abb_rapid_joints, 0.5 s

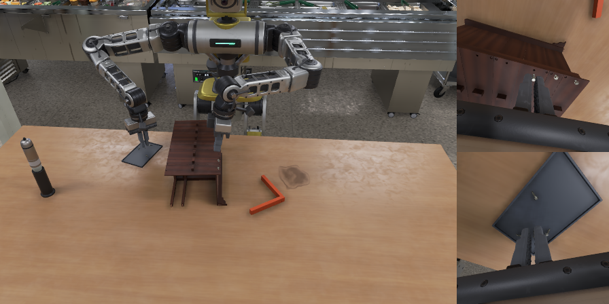R joints 62 79 -91 126 68 -70 13, 299 -313 33, 0 0 -100, 62 -79 0, 7. L joints 88 16 -85 77 91 -85 -21, 505 10 188, 3 -18 -98, 99 15 0, 6. Torso joints 386. Base. Camera 1437 143 888, -79 -8 -61, -9 100 -1
T_ROB_R: MoveAbsJ [62.2,79.3,-91.2,126.3,68.3,-70.4,12.7], vmax, fine, tool0;
T_ROB_R: g_MoveTo 7.2;
T_ROB_L: MoveAbsJ [88.1,16.4,-84.5,77.1,91.0,-84.7,-20.9], vmax, fine, tool0;
T_ROB_L: g_MoveTo 6.0;
Set_torso [386.1];
Set_base [0.0,0.0,0.0];

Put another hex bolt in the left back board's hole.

T_ROB_R: MoveAbsJ [61.8,78.9,-91.3,125.9,67.9,-70.1,12.9], vmax, fine, tool0;
T_ROB_R: g_MoveTo 8.6;
T_ROB_L: MoveAbsJ [87.5,16.5,-84.7,77.2,90.4,-84.1,-20.8], vmax, fine, tool0;
T_ROB_L: g_MoveTo 0.0;
